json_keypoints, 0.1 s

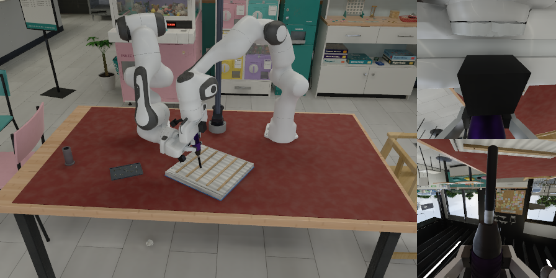R 490 -71 190, 34 94 -9, -94 35 1, 37. L 491 -73 228, -2 12 -99, -94 34 6, 36. Camera 1731 66 973, -86 -6 -51, -7 100 0
{"right": {"points": [448.4, -183.1, 200.6, 516.2, -80.7, 190.0, 463.1, -61.1, 190.4]}, "left": {"points": [494.2, -87.1, 347.4, 465.3, -63.5, 230.0, 517.4, -82.2, 226.5]}}

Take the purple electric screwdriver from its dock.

{"right": {"points": [448.4, -183.0, 201.6, 531.7, -86.3, 191.0, 447.7, -55.4, 191.6]}, "left": {"points": [493.6, -87.4, 346.4, 469.1, -65.3, 228.9, 511.8, -80.6, 225.9]}}
